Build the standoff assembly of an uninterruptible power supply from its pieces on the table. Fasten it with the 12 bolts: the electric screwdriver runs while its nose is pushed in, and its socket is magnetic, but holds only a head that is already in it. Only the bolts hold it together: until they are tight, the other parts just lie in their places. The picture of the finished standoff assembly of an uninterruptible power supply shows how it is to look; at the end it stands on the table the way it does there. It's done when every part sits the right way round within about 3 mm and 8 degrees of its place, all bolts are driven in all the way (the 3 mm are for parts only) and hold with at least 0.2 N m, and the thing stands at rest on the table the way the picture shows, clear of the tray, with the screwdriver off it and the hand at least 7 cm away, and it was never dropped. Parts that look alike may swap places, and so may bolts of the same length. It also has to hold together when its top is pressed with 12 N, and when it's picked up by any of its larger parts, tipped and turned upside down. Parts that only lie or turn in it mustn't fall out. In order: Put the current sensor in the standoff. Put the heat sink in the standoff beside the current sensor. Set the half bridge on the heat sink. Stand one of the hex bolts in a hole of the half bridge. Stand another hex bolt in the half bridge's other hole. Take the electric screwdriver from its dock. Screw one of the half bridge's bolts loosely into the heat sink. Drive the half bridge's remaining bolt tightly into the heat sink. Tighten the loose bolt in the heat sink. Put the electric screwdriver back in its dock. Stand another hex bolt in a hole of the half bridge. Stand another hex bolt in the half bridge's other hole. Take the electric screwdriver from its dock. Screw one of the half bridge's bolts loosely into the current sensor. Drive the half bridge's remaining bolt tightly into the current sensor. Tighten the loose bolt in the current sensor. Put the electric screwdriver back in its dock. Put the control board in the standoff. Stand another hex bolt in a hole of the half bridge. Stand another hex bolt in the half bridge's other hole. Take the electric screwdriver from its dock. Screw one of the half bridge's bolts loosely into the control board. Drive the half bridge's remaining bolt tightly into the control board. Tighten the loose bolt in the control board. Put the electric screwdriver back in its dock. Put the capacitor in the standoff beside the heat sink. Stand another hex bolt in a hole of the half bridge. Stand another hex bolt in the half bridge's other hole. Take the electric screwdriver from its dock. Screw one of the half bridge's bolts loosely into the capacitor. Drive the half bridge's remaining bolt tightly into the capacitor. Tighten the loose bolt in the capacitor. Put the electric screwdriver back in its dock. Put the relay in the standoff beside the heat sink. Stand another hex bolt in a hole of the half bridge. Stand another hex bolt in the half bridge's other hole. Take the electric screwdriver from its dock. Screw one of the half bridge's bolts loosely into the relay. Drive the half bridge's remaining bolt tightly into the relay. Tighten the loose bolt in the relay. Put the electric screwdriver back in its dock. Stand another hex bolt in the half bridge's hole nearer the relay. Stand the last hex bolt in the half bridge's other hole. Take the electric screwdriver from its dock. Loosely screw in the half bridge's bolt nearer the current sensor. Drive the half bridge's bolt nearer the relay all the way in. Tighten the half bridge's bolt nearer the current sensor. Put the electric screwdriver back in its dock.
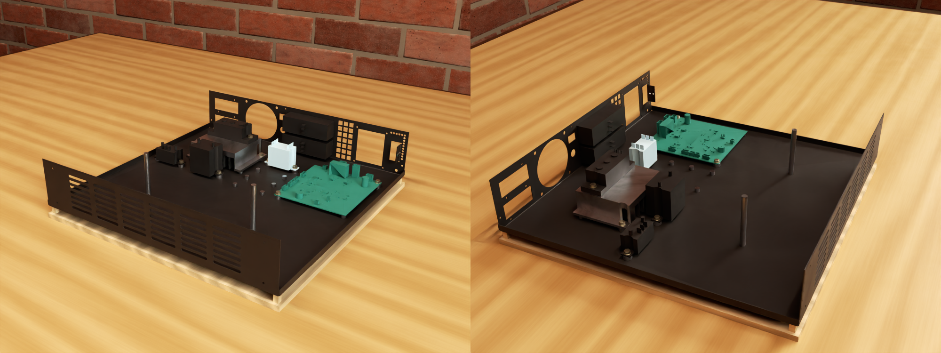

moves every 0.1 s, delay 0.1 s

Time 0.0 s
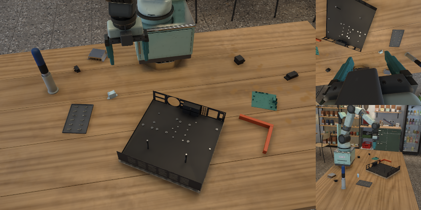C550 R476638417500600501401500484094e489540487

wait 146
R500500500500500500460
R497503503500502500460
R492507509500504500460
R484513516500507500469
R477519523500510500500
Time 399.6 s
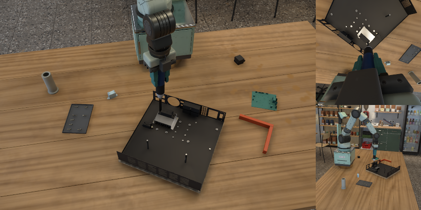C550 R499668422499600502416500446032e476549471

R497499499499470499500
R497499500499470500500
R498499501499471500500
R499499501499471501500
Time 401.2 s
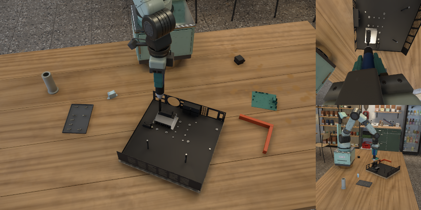C550 R499668422499600501485501401032e466553470

R500493500
R499493500
R498493500
R497493501
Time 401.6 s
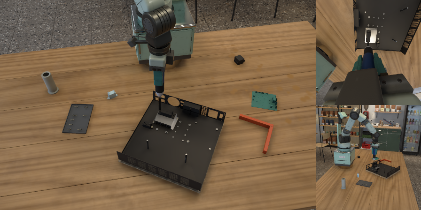C550 R499665422499600501485500401032e467552472

R497493501
R498492501
R498489501500502500500
R498485499500504500500
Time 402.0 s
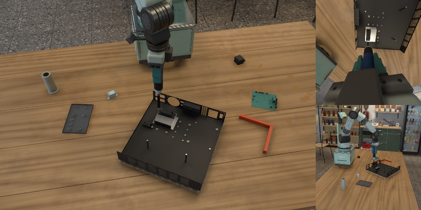C550 R498663422499600501485500401032e467550474

R496486497500512500500e500496508
R492493495500522500500
R490499494500529500500
R490503494500532500500
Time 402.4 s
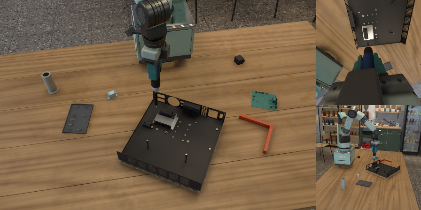C550 R495658421499600501461500408032e467548477

R489504493499533500500
R488504493500534500500
R488504493500534500500
R488505492500534500500
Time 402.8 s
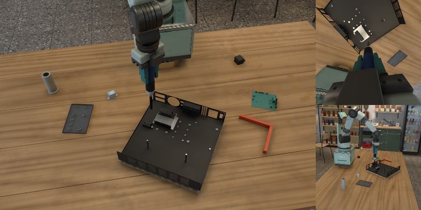C550 R490660418500600501421500439032e470548476

R488505492500533500500
R488505493500534500500
R489504494500533500500
R489504494500533500500e501503495
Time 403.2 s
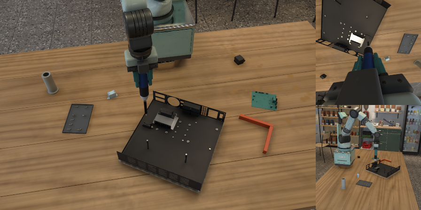C550 R485663415500600501401500487032e472549473

R490504494500531500500
R490505494500528500500
R492507495500522500500
R495511497500513500500
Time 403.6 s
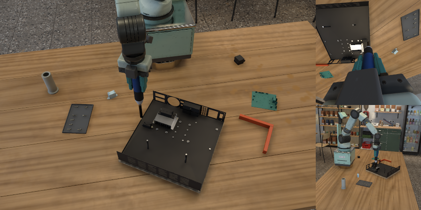C550 R481666412500600501405500531032e473550471

R499510499500506500500
R500504500
hold
hold
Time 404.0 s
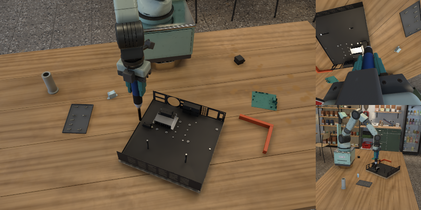C550 R480669411500600501408500539032e473552468

hold
hold
hold
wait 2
R500499500500501500500
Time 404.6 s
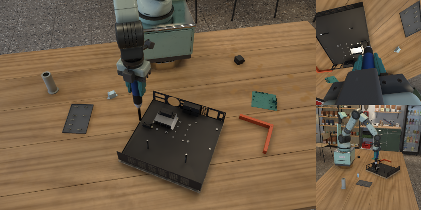C550 R480669411500600501408500539032e473552468

hold
hold
hold
hold
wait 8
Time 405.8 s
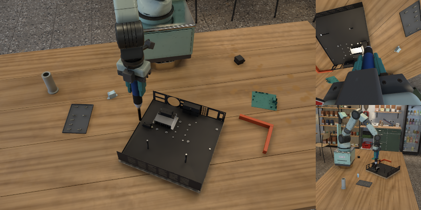C550 R480669411500600501408500540032e473552468

hold
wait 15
R500500500
R501502500
R502503500
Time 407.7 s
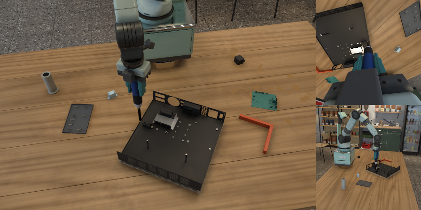C550 R480669411500600501408500540032e473552468

R503503500
R503503500
R502503500
R502503500
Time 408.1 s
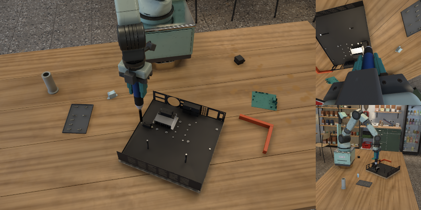C550 R481671411500600501408500540032e473553467

R502502500
R502501499
hold
R500500500
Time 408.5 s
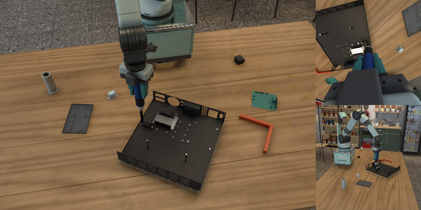C550 R482672411500600501408500540032e473554466

R500501500
R500502500
hold
R500501500
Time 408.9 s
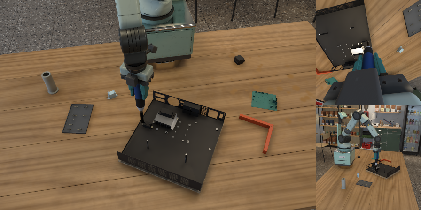C550 R482673411500600501408500540032e473554465

R500502500
R500502500
R500501500
R500501500
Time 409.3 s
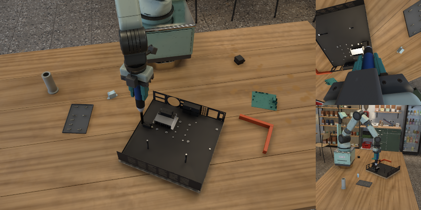C550 R482674411500600501408500540032e473554464

R500501500
R500501500
R500501500
R500499500
hold
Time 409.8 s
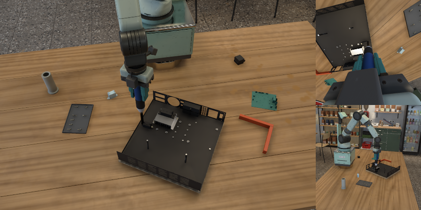C550 R482675411500600501408500540032e473555464

hold
hold
hold
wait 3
R500501501
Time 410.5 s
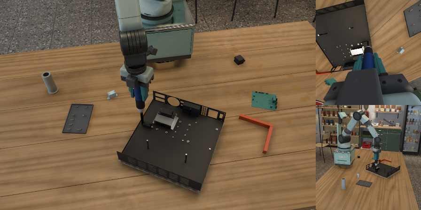C550 R482675411500600501408500540032e473555464

R501501501
R502501501
R502502500
R500502499
R499501499
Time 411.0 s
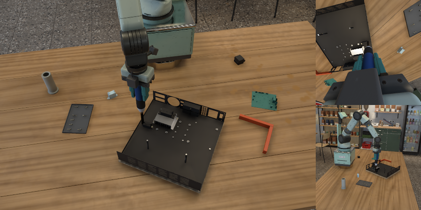C550 R482675411500600501408500540032e474555464

R498501499
R497501500
R497501502
R499501503
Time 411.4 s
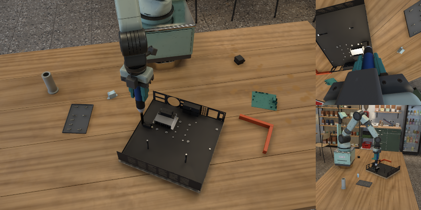C550 R482675411501600501408500540032e473555464

R500501503
R501502503
R502502502
R503501501
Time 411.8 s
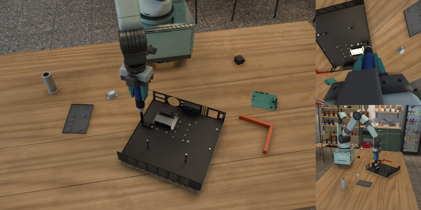C550 R482675412501600500408501540032e473554465

R503501499
R502501498
R500501497
R499501497
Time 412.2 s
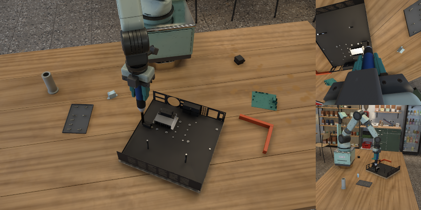C550 R483675412500600501408499540032e474555464

R498501497
R498501499
R499501501499500500500
R499501502
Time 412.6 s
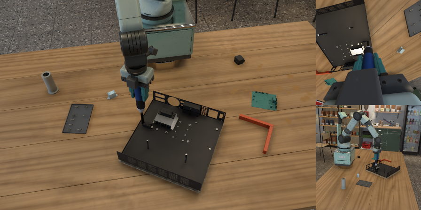C550 R482675411500600502408500540032e473555464

R500500501
hold
hold
hold
